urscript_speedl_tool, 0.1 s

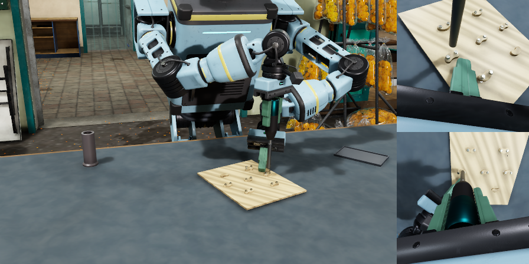R 201 336 1081, -1 100 0, -72 0 -70, 35. L 188 491 1114, -22 58 -79, -96 0 27, 0. Base. Camera 513, 0 32 95, 100 0 0

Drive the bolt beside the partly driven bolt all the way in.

speedl(in_tool([0.004, -0.004, 0.001, 0.00, 0.00, 0.00]), a=5) # right
rq_move(197) # right
speedl(in_tool([0.000, 0.000, 0.000, 0.00, 0.00, 0.00]), a=5) # left
rq_move(255) # left
set_base([0.000, 0.000, 0.00])
